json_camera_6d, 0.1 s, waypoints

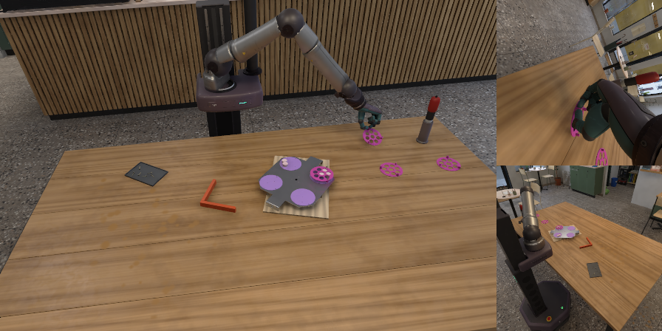R 527 -155 1499, 17 92 37, 92 -28 28, 0, tips 18 36 106, 19 55 108, 7 44 66, -10 42 59, -22 41 53. Base. Camera 877, -4 -78 -62
{"arm": {"position": [0.527, -0.155, 1.499], "rotation": [-0.361, -0.288, 0.887, 0.917, -0.282, 0.282], "gripper": 0.000, "thumb": [0.018, 0.036, 0.106], "index": [0.019, 0.055, 0.108], "middle": [0.007, 0.044, 0.066], "ring": [-0.010, 0.042, 0.059], "little": [-0.022, 0.041, 0.053]}, "base": [0.000, 0.000, 0.000]}

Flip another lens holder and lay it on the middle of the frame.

{"arm": {"position": [0.534, -0.168, 1.490], "rotation": [-0.191, -0.500, 0.845, 0.979, -0.161, 0.126], "gripper": 0.000, "thumb": [0.018, 0.038, 0.105], "index": [0.020, 0.052, 0.106], "middle": [0.007, 0.044, 0.067], "ring": [-0.010, 0.041, 0.060], "little": [-0.021, 0.041, 0.054]}, "base": [0.000, 0.000, 0.000]}
